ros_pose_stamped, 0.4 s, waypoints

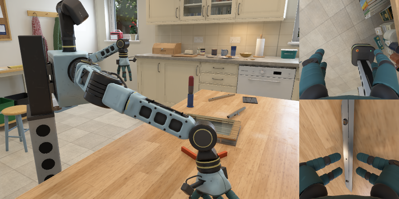R 245 -810 30, 4 -30 -95, -10 95 -31, 29, tips 19 -23 109, 19 22 109, -19 23 109, -19 -22 109. L 423 270 199, 0 0 -100, 0 -100 0, 112, tips 19 66 131, 19 -66 131, -19 -66 131, -19 66 131. Base. Camera -118 -1143 485, 44 85 -28, 89 -46 -1
right_pose: {position: {x: 0.2446, y: -0.8096, z: 0.0299}, orientation: {x: -0.054, y: 0.986, z: -0.155, w: 0.010}}
right_gripper: {position: 0.0293}
right_thumb: {thumb_x: 0.0185, thumb_y: -0.0233, thumb_z: 0.1090}
right_index: {index_x: 0.0186, index_y: 0.0223, index_z: 0.1086}
right_middle: {middle_x: -0.0186, middle_y: 0.0227, middle_z: 0.1091}
right_ring: {ring_x: -0.0186, ring_y: -0.0224, ring_z: 0.1088}
left_pose: {position: {x: 0.4234, y: 0.2699, z: 0.1993}, orientation: {x: -1.000, y: -0.002, z: 0.001, w: 0.000}}
left_gripper: {position: 0.1117}
left_thumb: {thumb_x: 0.0186, thumb_y: 0.0661, thumb_z: 0.1310}
left_index: {index_x: 0.0186, index_y: -0.0661, index_z: 0.1310}
left_middle: {middle_x: -0.0186, middle_y: -0.0661, middle_z: 0.1310}
left_ring: {ring_x: -0.0186, ring_y: 0.0661, ring_z: 0.1310}
base: {forward: 0.0000, left: 0.0000, turn_left: 0.000}

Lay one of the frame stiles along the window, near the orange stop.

right_pose: {position: {x: 0.2571, y: -0.8189, z: -0.0009}, orientation: {x: -0.054, y: 0.986, z: -0.159, w: 0.010}}
right_gripper: {position: 0.0332}
right_thumb: {thumb_x: 0.0185, thumb_y: -0.0243, thumb_z: 0.1095}
right_index: {index_x: 0.0186, index_y: 0.0242, index_z: 0.1095}
right_middle: {middle_x: -0.0186, middle_y: 0.0247, middle_z: 0.1100}
right_ring: {ring_x: -0.0186, ring_y: -0.0244, ring_z: 0.1097}
left_pose: {position: {x: 0.4231, y: 0.2702, z: 0.1993}, orientation: {x: -1.000, y: -0.002, z: 0.001, w: 0.000}}
base: {forward: 0.0001, left: 0.0002, turn_left: 0.000}
